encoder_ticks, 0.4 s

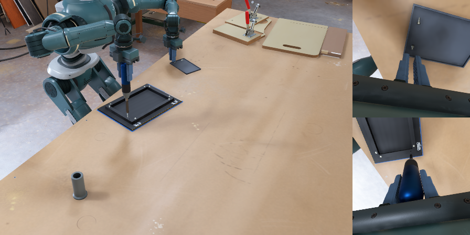R joints 123 58 -105 101 -71 100 -38, 435 -297 231, 0 -1 -100, 99 -17 0, 35. L joints 61 70 -67 132 -100 93 125, 331 263 36, 0 0 -100, 91 -42 0, 11. Torso joints 270. Base. Camera 1247 -1395 991, -39 72 -58, 88 48 2
3449,2705,856,3198,1242,3191,1621,35,2743,2839,1284,3548,907,3108,3471,11,270,0,0,2048

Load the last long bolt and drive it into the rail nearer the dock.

3449,2702,857,3198,1243,3191,1624,0,2739,2844,1283,3545,904,3102,3462,11,271,0,0,2048
